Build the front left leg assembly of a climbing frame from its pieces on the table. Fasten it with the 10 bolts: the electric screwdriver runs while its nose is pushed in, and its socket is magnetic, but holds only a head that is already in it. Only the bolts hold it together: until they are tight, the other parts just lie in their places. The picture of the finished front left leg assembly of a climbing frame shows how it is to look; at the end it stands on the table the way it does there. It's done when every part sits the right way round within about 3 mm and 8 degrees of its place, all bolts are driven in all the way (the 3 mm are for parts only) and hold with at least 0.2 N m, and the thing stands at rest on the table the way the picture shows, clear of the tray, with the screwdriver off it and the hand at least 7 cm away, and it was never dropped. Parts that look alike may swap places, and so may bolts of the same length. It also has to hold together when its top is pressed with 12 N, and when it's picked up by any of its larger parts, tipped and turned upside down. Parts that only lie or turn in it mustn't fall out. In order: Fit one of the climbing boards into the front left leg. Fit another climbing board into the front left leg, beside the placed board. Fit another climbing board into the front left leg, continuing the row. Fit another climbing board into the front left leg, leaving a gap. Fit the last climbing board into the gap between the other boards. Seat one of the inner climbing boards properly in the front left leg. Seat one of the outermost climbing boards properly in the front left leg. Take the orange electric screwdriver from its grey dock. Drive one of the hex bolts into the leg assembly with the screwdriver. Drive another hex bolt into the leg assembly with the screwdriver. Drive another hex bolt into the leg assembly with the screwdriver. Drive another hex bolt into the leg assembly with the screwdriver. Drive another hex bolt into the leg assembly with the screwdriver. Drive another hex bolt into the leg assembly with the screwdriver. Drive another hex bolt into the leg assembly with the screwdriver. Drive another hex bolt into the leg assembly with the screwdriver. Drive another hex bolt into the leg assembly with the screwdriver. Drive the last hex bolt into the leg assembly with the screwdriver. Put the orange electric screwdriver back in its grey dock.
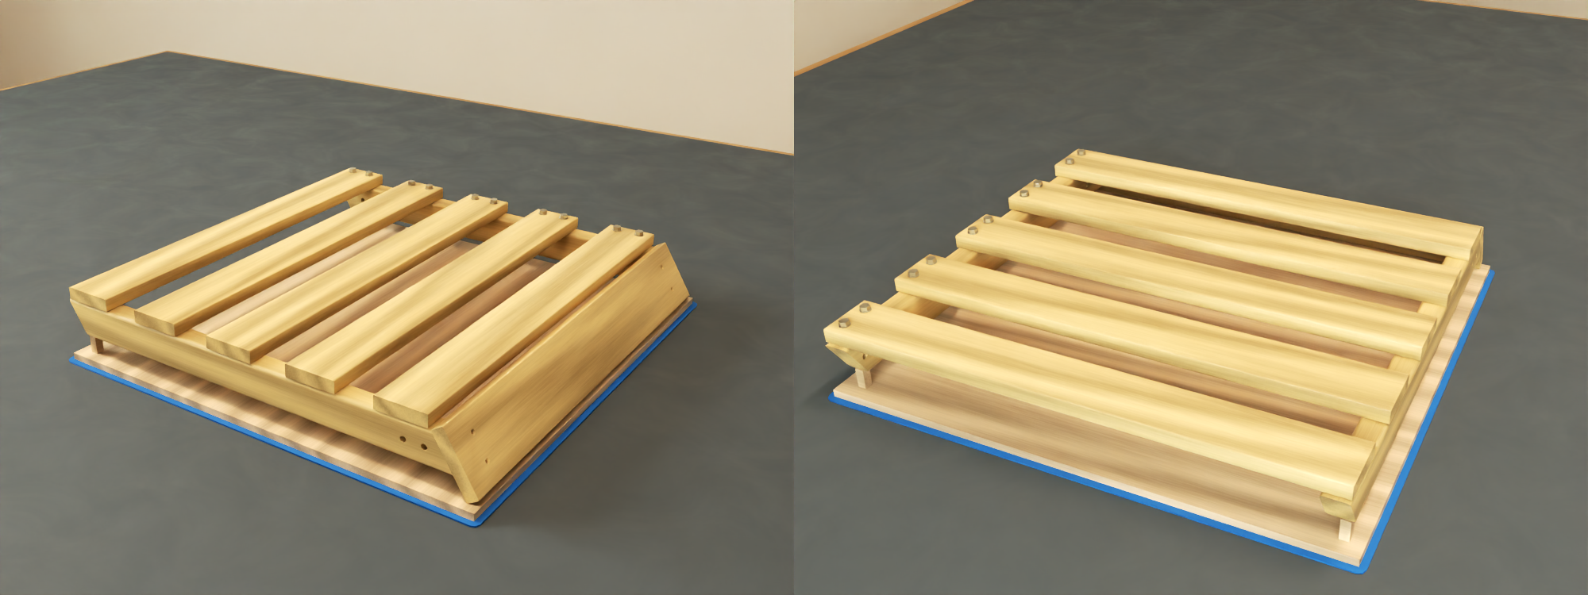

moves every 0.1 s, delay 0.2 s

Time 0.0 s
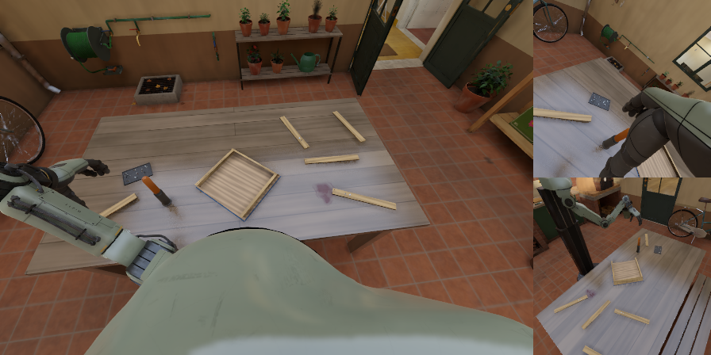C557 R359642331500600500480500598115t519487648i527625649m505626650r484626645e433636274 E488557

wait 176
R500502500
R500507500e500507500
R500515500e500516500
R500522500e499524500
R500526500e499527500
R500528500e499530500
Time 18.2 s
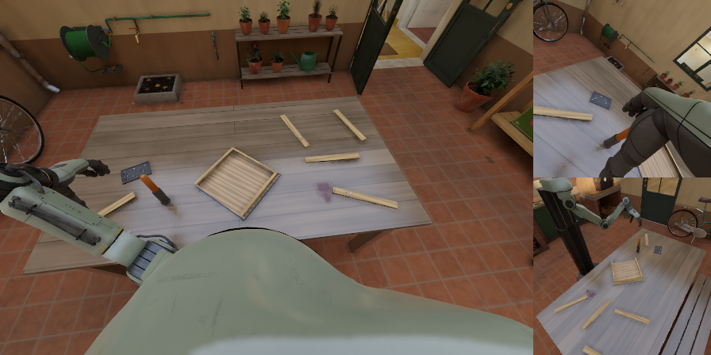C557 R359643331500600500480500598115t519487648i527625649m505626650r484626645e433636274 E488557

R500527500e498530501
R500523500e497527501
R500516500e496522502
R500507500
hold
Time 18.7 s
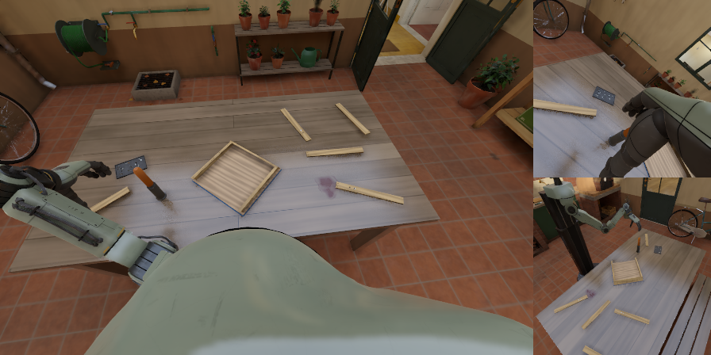C557 R359644331500600500480500598115t519487648i527625649m505626650r484626645e434636273 E488557

R501500500
hold
hold
hold
hold
hold
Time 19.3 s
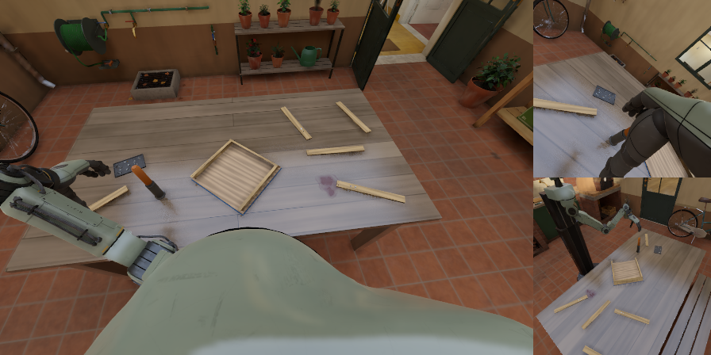C557 R359643331500600500480500598115t519487648i527625649m505626650r484626645e433636274 E488557

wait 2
Ri498500500m500485500r500494501
Ri495500500m500453488r500468498
Ri493500499m502433460r501430472
Rm503447443r503432442
Rm503475454r506462442
Rr503490467
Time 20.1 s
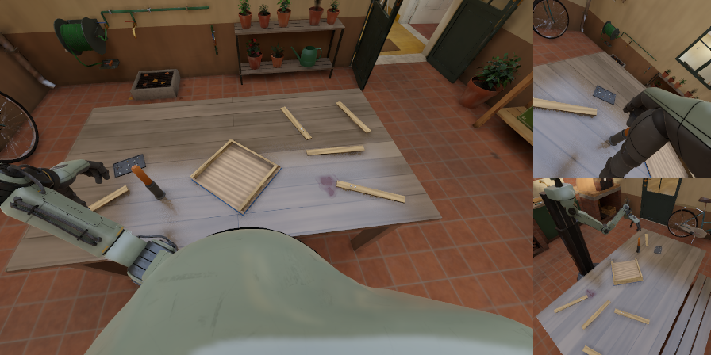C557 R359643331500600500480500598088t519487648i521625649m506565624r480570632e433636274 E488557

Rm500499494
Rr500500494
hold
hold
hold
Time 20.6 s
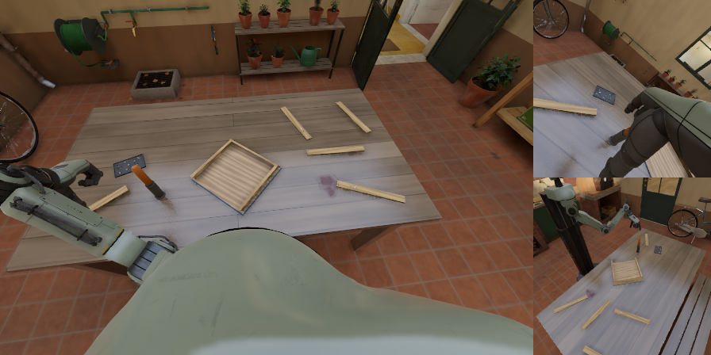C557 R359643331500600500480500598082t519487647i520625648m508553590r487548582e433636273 E488557

hold
R503501500t500503501i499490502
R508502501t500507501i500487502
R517504502500501500500t500510501i500485501
R528507504500502501500t500511500i500488500
R538509506500502501500t500510500i500489499
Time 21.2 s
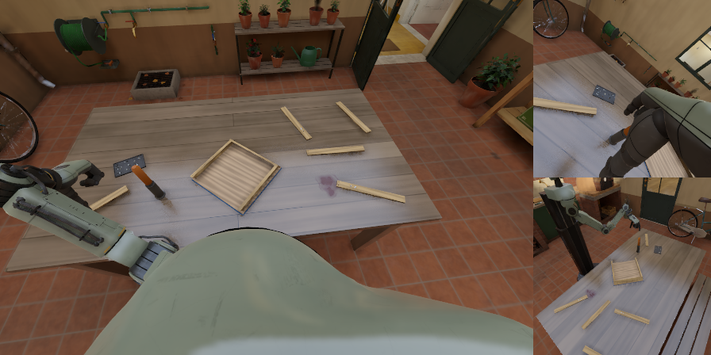C557 R360644331500600500480500598075t520490648i519616650m508553590r487549580e435637273 E488557

R546509507500503500500t500510500i500490494
R549509507500503500500t500510500i501490488
R549510507500503500500t500510496i502491484
R549511507500503500500t500511489i501494489
R550511508500503500500t501510484i501496493
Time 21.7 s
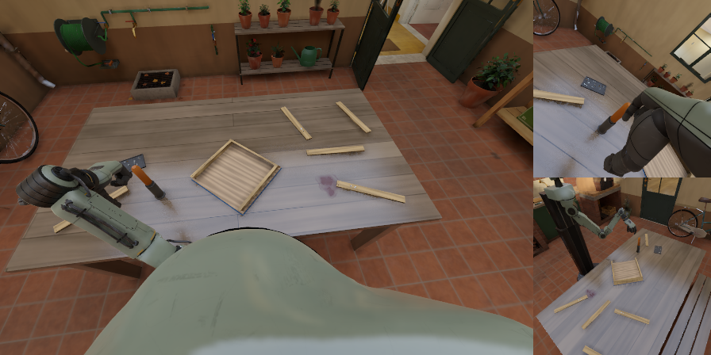C557 R384649335498600500484499599046t520508649i520595641m508553590r487549580e452650272 E488557

R551511508500502500500t501508485i500497497
R550512508500503500500t501504490
R549512507500503500500t500502499
R550512507500503500500t501506499i501494498m500500497r500500498
R550512507500503500500t501511498i502490496m500499496r500500496
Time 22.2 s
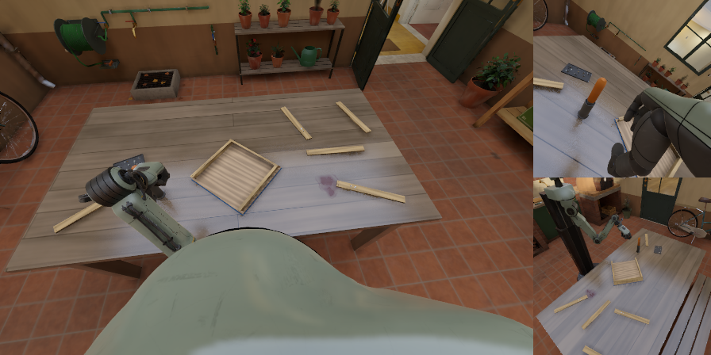C557 R412655339496600501489499599029t521522630i522588631m508553590r487549580e471659269 E488557

R550513506500503500500t501510496i501491497
R549512506500503500500t500497499i499505502m500500502r500500502
R548511506500503500500
R547511506500503500500i499508502m500501503
R547512507501503500500r500500501
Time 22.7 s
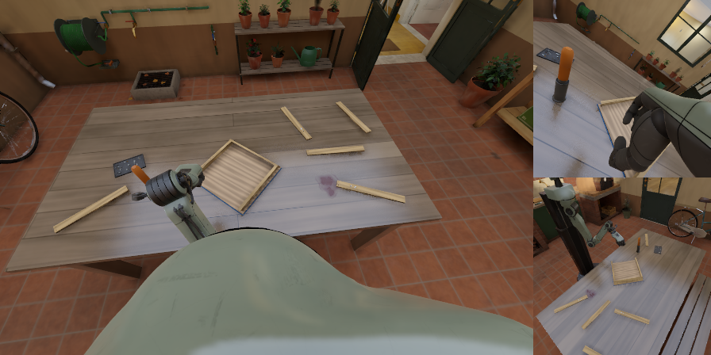C557 R439661342495600501494499600019t522529628i523583629m508552588r487549578e488664261 E488557

R548512507501503500500
R549511507500503500500
R549511507500503500500
R550512507501503500500
R550512507501503500500
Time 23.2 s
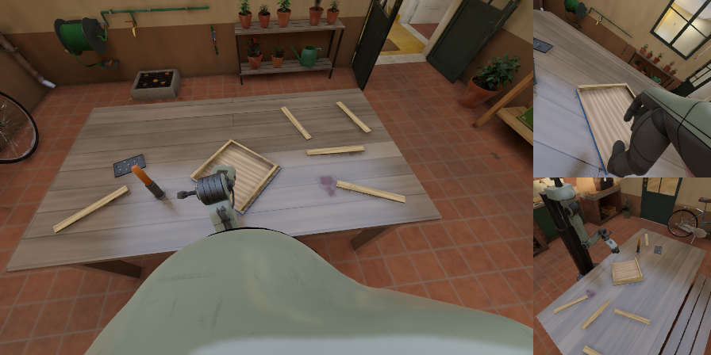C557 R466668346494600501500499600027t522524629i522588630m508553589r487549580e497666251 E488557

R549511507501503500500
R549510507500503500500
R550510506500503499500
R550511507501503499500
R549511507501503500500
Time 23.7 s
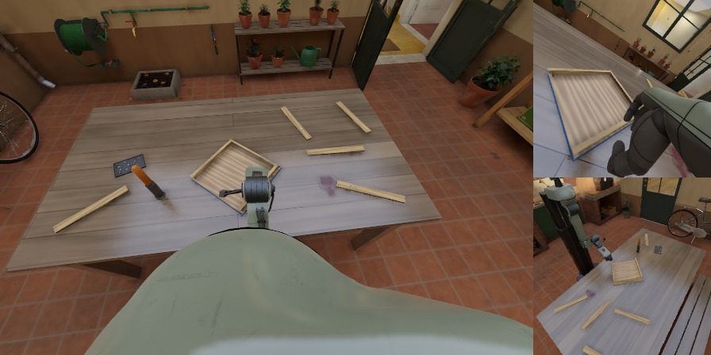C557 R493674350492600501504499600027t522524629i522588630m508553589r487549580e500666247 E488557

R549511507500503500500
R549511507500503500500
R549511507500503500500
R549510506500503499500
R549511506500503499500
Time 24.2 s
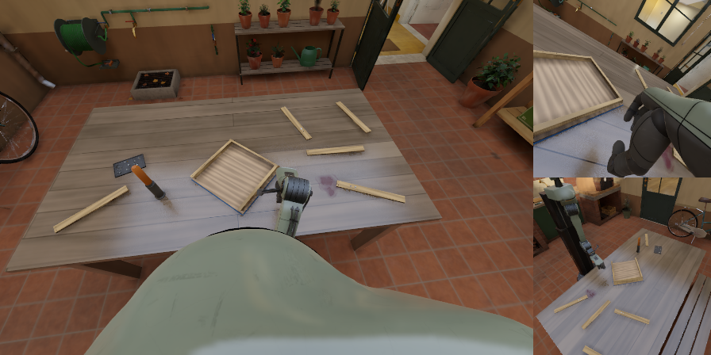C557 R520680354491600502509499600027t522524629i522588630m508553589r487549580e502666252 E488557

R550510507501503500500
R550511508501503500500
R550512508500504500500
R549512507500504500500
R548511506500503500500
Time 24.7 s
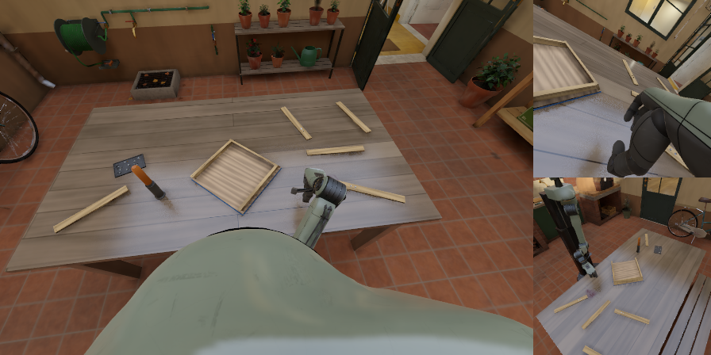C557 R545686357490599503514498599027t522524629i522588630m508553589r487549580e508665259 E488557

R548511507500503499500
R547512509501503499500
R546512509501503500500
R547511508500503500500
R549510507500503500500
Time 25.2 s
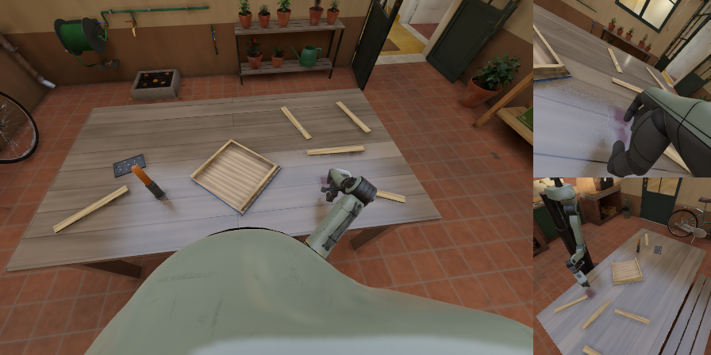C557 R572693362489599504519499598027t522524629i522588630m508553589r487549580e521661268 E488557

R550510507500503500500
R550510507501503499500
R549510507501503499500
R546510507500503500500
R541508507500503500500
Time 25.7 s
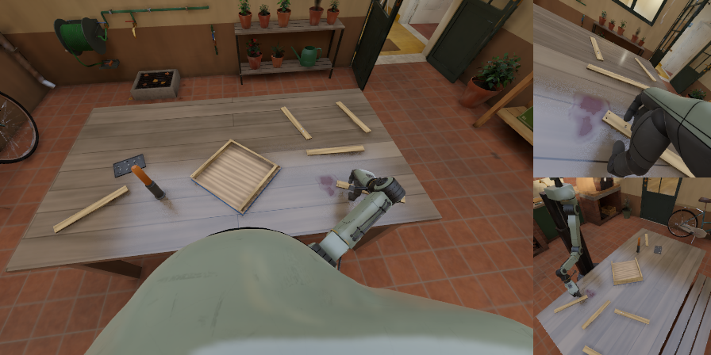C557 R599699366487599504524499597027t522524629i522588630m508553589r487549580e538653277 E488557

R532506506
R521503504
R510501502
hold
R499501501500501499500
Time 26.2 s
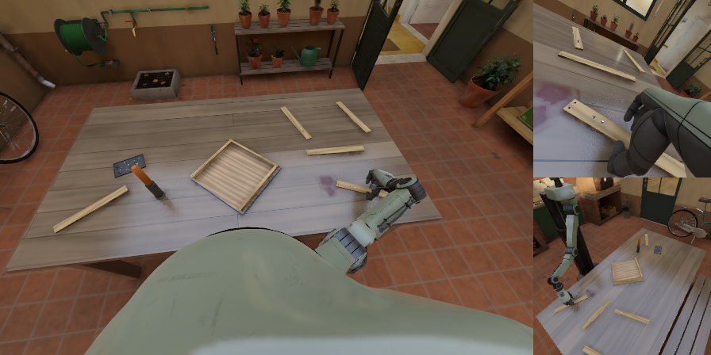C557 R619703369486599505527499596027t522524629i522588630m508553589r487549580e554641284 E488557

hold
hold
R500499500
hold
hold
hold
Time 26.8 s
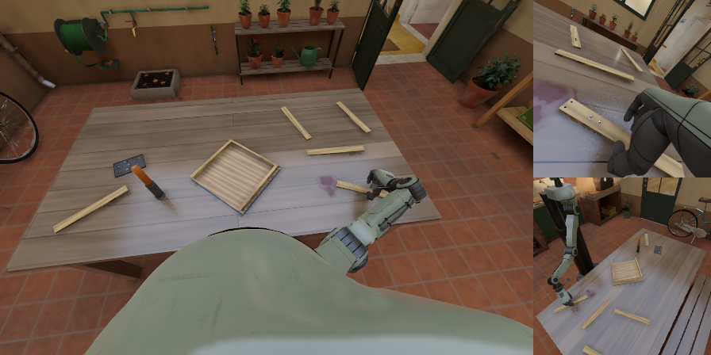C557 R620703369487599505528499596027t522524629i522588630m508553589r487549580e554641284 E488557

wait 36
R500500500500500499500
R499500501499500497500
R498500503498500493500
R499499503497500489500
R498499503497501488500
R498499503497501488500
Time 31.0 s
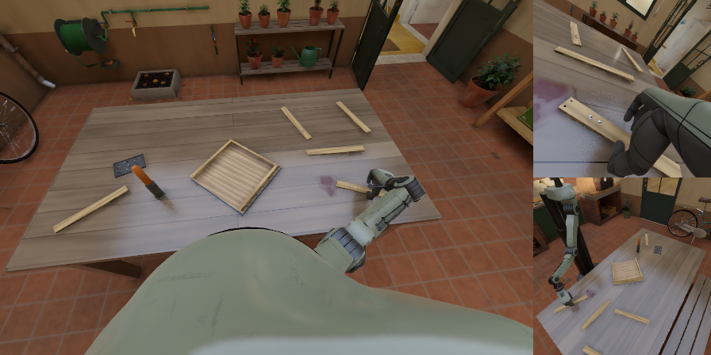C557 R620703369492600504528499596027t522524629i522588630m508553589r487549580e552643284 E488557

R499499503497501489500
R499499502498500492500
R499499501498500496500
hold
hold
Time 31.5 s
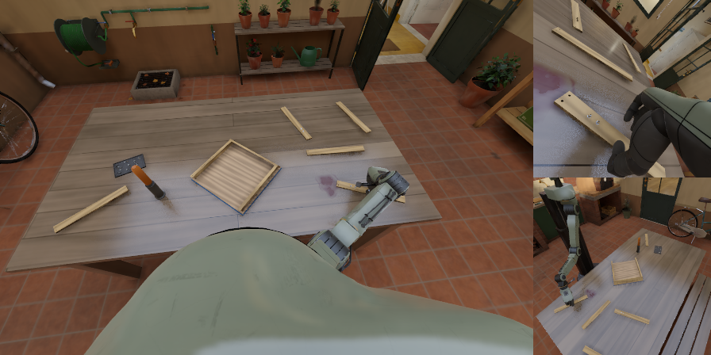C557 R620702371512599499529498596027t522524629i522588630m508553589r487549580e544648284 E488557

hold
R500500500
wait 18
R501502499
R502505498
R503510498
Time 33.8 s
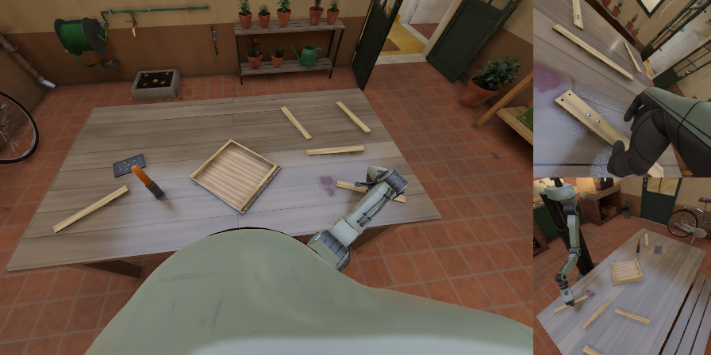C557 R620702371514599497529499596027t522524629i522588630m508553589r487549580e544647284 E488557

R504514499
R502514499
R500512500
R500509500
R501504500
